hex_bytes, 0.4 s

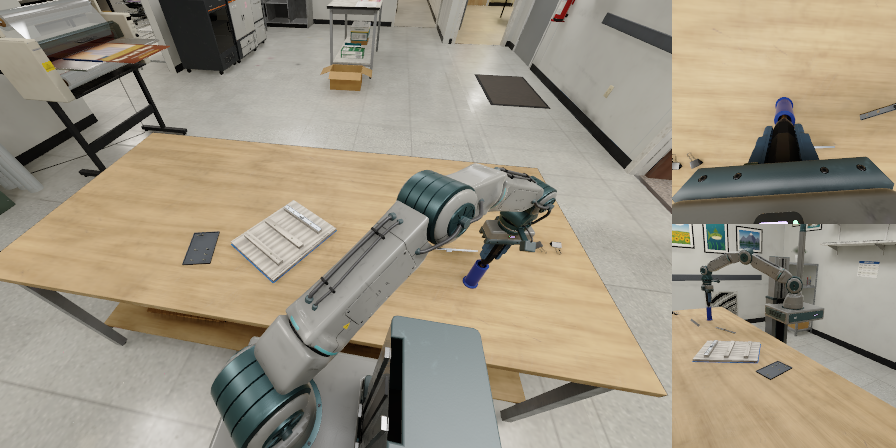R 445 627 469, -1 100 0, -100 -1 3, 29. Base. Head -80 47. Camera 785, 0 73 68, 100 0 0

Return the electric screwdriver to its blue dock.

801800846800800800D28800800800800800
